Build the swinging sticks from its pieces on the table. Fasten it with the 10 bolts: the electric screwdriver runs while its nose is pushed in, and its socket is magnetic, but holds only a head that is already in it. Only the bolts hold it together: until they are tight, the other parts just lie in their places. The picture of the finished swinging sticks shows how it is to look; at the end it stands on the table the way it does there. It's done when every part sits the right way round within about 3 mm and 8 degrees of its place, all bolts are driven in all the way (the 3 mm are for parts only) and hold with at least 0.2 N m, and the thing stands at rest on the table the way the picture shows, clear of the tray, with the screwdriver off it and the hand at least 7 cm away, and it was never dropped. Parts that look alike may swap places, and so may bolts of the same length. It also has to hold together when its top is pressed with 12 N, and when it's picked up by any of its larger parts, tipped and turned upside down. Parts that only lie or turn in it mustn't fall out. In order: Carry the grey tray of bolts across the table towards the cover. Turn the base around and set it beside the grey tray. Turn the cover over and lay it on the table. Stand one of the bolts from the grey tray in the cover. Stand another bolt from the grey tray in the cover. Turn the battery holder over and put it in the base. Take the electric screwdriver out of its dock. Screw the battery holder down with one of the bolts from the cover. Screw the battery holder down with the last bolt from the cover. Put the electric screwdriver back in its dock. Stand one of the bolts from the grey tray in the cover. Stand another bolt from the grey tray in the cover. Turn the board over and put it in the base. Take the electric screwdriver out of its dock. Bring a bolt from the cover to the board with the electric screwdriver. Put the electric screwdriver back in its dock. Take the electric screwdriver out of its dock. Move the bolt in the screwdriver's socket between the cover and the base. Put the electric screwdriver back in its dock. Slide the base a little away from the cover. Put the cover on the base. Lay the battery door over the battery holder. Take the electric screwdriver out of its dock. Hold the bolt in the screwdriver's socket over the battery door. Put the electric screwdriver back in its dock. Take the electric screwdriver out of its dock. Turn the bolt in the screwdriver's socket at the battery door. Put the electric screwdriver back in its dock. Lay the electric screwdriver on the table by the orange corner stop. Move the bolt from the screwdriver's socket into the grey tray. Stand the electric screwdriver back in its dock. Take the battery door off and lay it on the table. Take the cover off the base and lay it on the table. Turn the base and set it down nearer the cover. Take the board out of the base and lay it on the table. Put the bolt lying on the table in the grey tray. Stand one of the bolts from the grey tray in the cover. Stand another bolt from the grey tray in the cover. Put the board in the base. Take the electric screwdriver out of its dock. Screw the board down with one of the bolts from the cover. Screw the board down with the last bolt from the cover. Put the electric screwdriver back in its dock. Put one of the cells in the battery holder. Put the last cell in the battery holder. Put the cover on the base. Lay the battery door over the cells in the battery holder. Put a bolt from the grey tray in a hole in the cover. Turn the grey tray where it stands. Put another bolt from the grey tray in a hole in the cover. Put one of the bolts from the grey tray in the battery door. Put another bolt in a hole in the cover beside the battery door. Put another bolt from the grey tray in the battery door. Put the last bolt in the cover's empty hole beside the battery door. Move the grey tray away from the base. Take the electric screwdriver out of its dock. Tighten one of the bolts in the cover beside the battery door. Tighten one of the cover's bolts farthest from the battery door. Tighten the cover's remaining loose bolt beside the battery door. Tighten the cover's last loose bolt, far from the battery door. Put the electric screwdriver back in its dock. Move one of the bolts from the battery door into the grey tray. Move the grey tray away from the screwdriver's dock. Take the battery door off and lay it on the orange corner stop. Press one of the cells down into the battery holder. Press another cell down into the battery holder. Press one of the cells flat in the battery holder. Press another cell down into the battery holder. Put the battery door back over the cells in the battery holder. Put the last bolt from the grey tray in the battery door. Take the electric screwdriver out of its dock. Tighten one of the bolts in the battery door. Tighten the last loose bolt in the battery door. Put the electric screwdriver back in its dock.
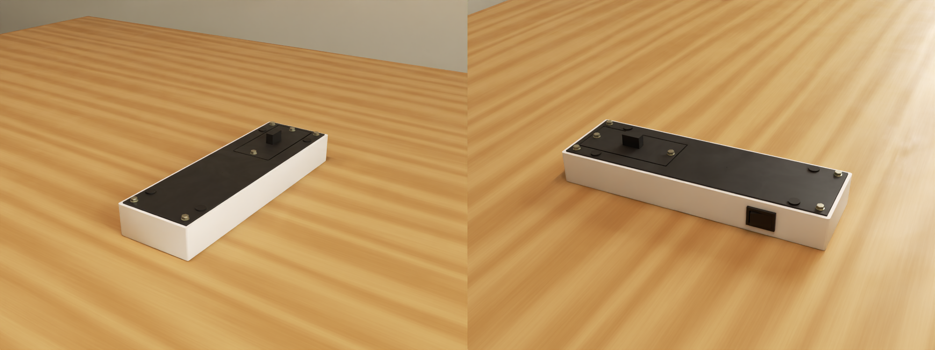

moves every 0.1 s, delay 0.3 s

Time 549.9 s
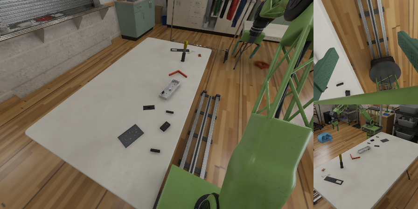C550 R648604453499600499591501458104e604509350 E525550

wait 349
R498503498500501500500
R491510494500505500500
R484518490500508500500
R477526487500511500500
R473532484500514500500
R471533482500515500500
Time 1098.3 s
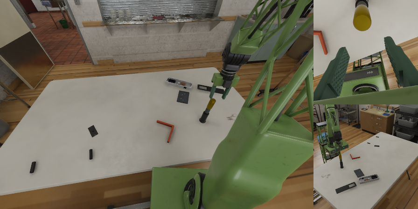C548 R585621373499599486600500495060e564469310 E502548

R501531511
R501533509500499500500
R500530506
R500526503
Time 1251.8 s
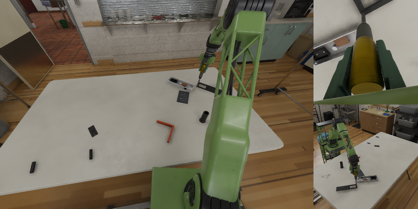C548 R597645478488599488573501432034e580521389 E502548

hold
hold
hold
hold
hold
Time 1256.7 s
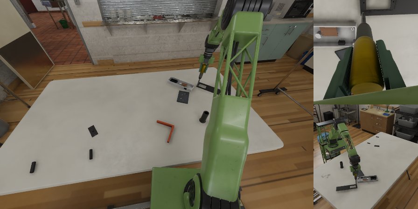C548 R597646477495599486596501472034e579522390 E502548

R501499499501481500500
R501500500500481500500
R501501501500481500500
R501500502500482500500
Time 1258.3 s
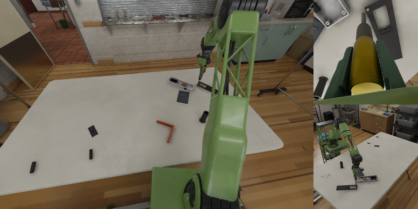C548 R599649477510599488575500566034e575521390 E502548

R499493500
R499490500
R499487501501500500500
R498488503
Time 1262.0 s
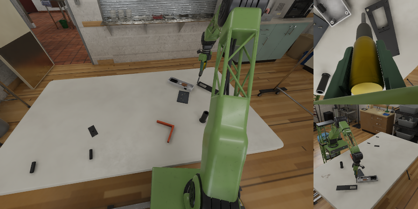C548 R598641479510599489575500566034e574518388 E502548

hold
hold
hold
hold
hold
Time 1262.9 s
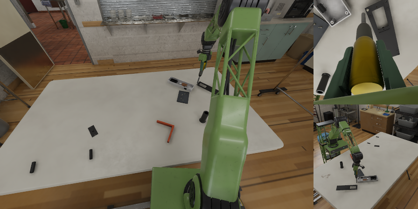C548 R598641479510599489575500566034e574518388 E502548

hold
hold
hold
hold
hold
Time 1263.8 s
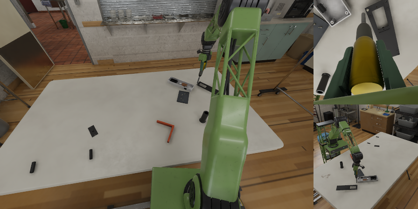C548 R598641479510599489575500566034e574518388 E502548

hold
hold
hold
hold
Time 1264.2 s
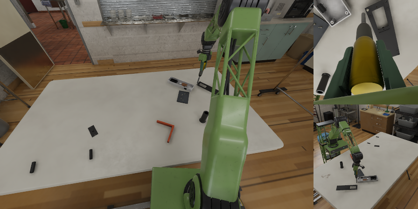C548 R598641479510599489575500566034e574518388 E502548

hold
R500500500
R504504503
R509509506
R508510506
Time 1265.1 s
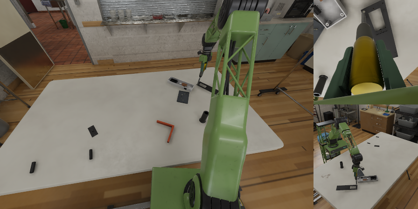C548 R600644481510599489575500566034e575522390 E502548

hold
hold
hold
hold
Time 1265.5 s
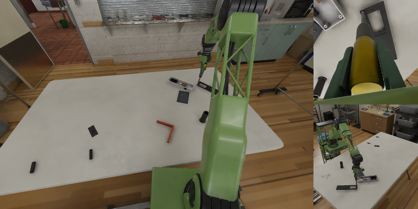C548 R601645481510599489575500566034e576523391 E502548

hold
hold
hold
hold
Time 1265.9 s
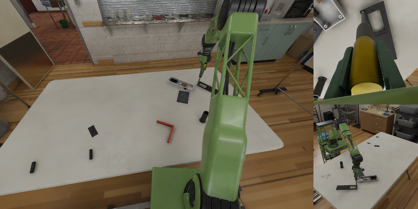C548 R601645481510599489575500566034e576523391 E502548

hold
hold
hold
hold
hold
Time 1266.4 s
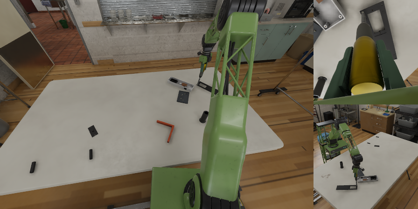C548 R601645481510599489575500566034e576523391 E502548

hold
R499500500
R498500500
R498499500
hold
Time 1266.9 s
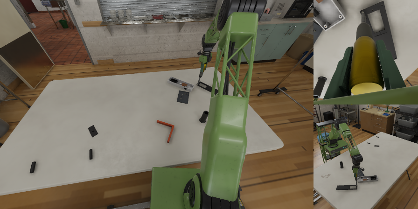C548 R601645481510599489575500566034e576523391 E502548

hold
hold
hold
hold
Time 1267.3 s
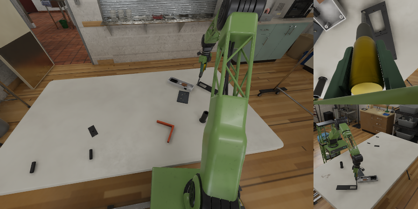C548 R600646481510599489575500566034e575523391 E502548

hold
hold
hold
hold
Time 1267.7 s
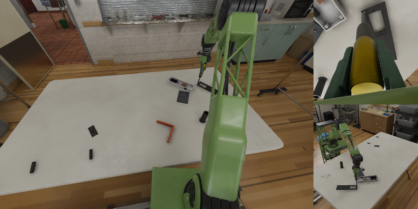C548 R600646481510599489575500566034e575523391 E502548

hold
hold
hold
hold
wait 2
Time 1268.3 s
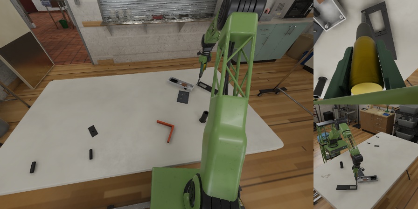C548 R600646481510599489575500566034e575523391 E502548

hold
hold
hold
hold
R500500500
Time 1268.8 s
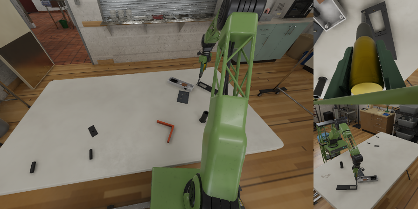C548 R600646481510599489575500566034e575523391 E502548

R500501501
R500502501500501499500
R499502500500508499500
R499500499500516500500
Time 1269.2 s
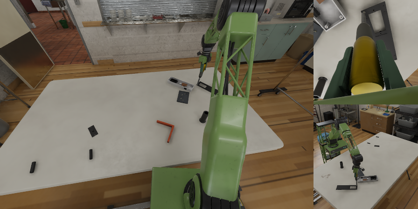C548 R600646481510599489575500566034e575523391 E502548

R499500499500519501500
R499500499500519501500
R499500499500519500500
R499499499500519500500
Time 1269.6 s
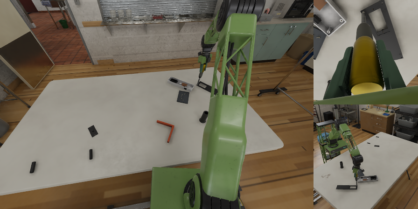C548 R600647481508599487585500553034e575524392 E502548

R499499499500518500500
R499500499500518500500
R499500500500519500500
R499500500500519500500
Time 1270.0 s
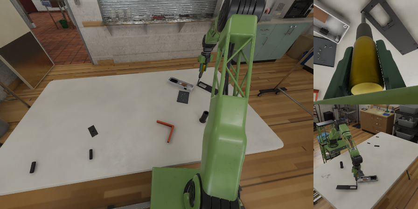C548 R599647481504599485597500526034e577525393 E502548

R499500500500518500500
R499500500500518500500
R499501501500519500500
R499501501500519500500
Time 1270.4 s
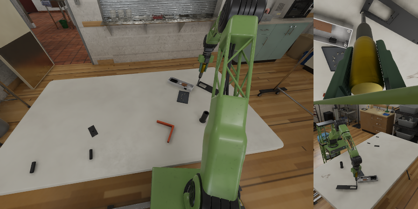C548 R599647481499599485600500497034e578525393 E502548

R499501501500519501500
R499501501500519501500
R499501502500518500500
R499501502500518500500
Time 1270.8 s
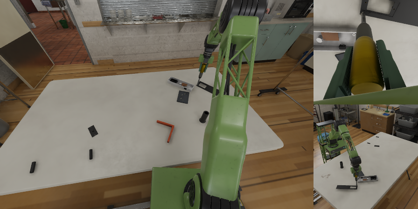C548 R598648482494599485595501468034e579526393 E502548

R499501501501519500500
R499501501501517500500
R499501501501510500500
hold
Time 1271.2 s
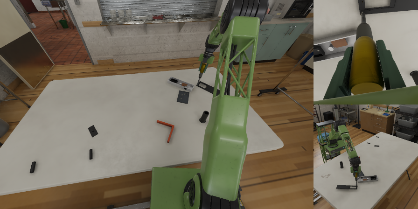C548 R598648482490598486582500442034e581526393 E502548

R500499501
R500498501
R500496501
R500494501
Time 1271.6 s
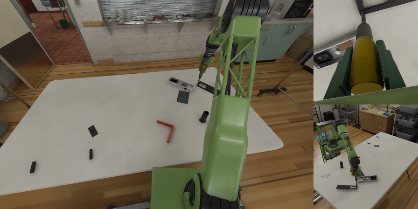C548 R598648482488599488574500432034e581526393 E502548

R501492500
R501491500
R501489501
R502488503
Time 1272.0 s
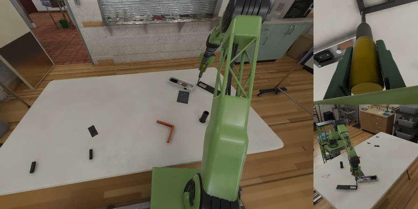C548 R598646483488599488574501433034e581525392 E502548

R503489504
R503492505
R502496503500500499500
hold
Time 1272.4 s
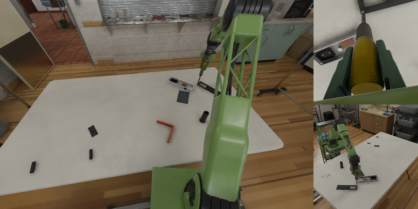C548 R598642483488599488574501433034e581524391 E502548

hold
R500499500
hold
hold
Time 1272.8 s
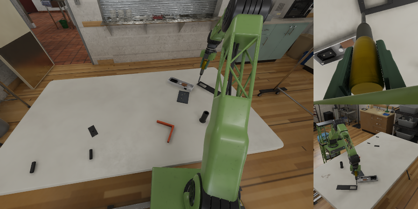C548 R599641484489599488574501433034e581524391 E502548

hold
hold
hold
hold
hold
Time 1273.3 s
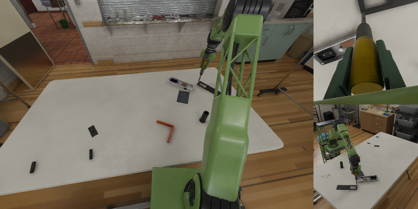C548 R599641484489599488574501433034e581524391 E502548

hold
hold
hold
hold
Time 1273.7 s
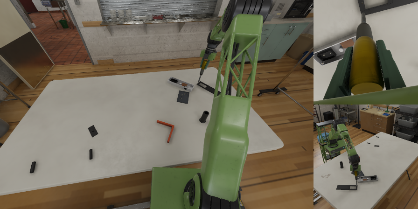C548 R599641484489599488574501433034e581524391 E502548

hold
hold
hold
hold
hold
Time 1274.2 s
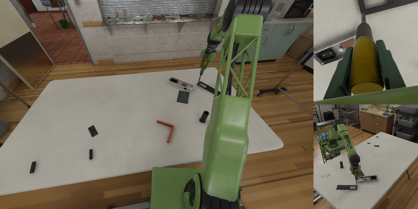C548 R599641484489599488574501433034e581524391 E502548

hold
hold
hold
hold
hold
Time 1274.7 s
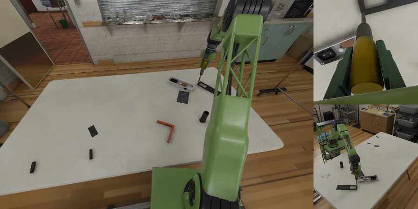C548 R599641484489599488574501433034e581524391 E502548

hold
hold
hold
hold
hold
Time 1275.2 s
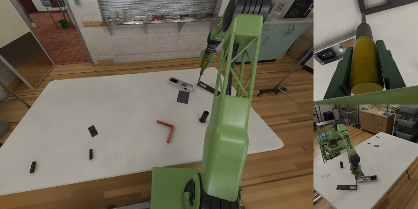C548 R599641484489599488574501433034e581524391 E502548

hold
hold
hold
hold
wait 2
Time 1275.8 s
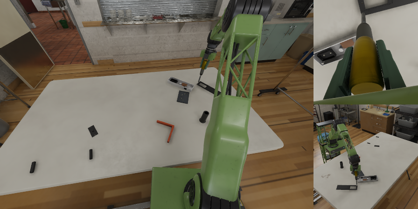C548 R599641484489599488574501433034e581524391 E502548

hold
hold
hold
hold
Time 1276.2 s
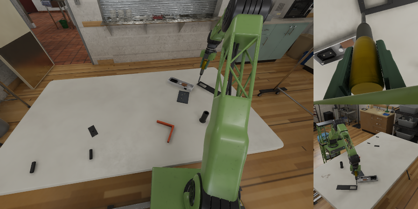C548 R599641484489599488574501433034e581524391 E502548

hold
hold
hold
hold
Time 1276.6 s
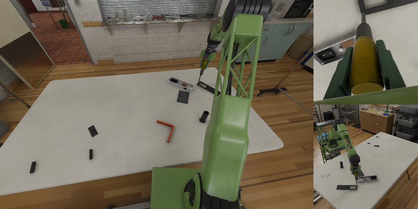C548 R599641484489599488574501433034e581524391 E502548

hold
hold
hold
hold
hold
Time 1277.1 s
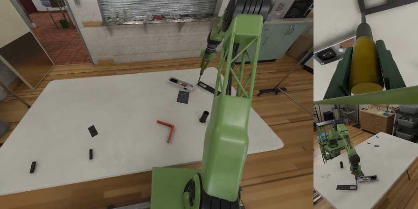C548 R599641484489599488574501433034e581524391 E502548

hold
hold
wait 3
R499504499
R497510498
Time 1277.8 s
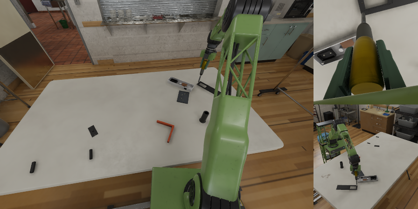C548 R599641484489599488574501433034e581524391 E502548

R498511498
R499508499
R500504499
R500502500
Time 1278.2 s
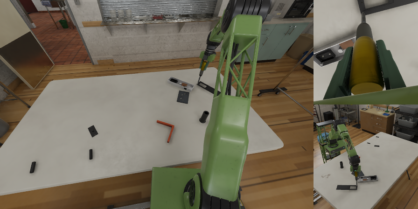C548 R598644484489599488574500433034e581525392 E502548

hold
hold
hold
hold
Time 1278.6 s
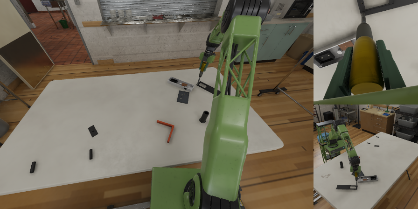C548 R598646484489599488574501433034e581526392 E502548

hold
hold
hold
hold
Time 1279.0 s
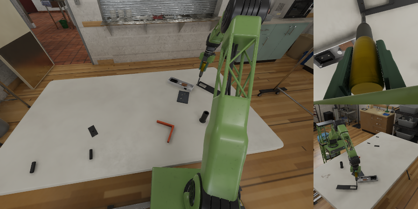C548 R598646484489599489574501433034e581526392 E502548

hold
hold
hold
hold
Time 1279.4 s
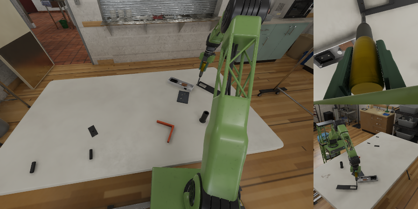C548 R598646484489599489574501433034e581525392 E502548

hold
hold
hold
hold
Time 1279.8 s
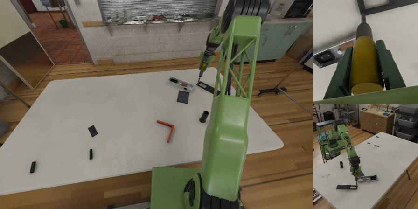C548 R598646484489599489574501433034e581526392 E502548

hold
hold
hold
hold
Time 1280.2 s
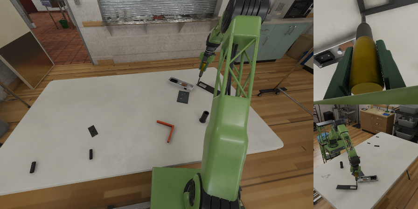C548 R598646484489599489574501433034e581526392 E502548

hold
R499500499
hold
hold
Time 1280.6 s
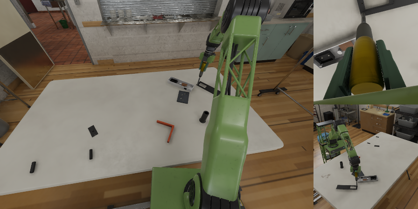C548 R598646484489599489574501433034e581526392 E502548

hold
hold
hold
hold
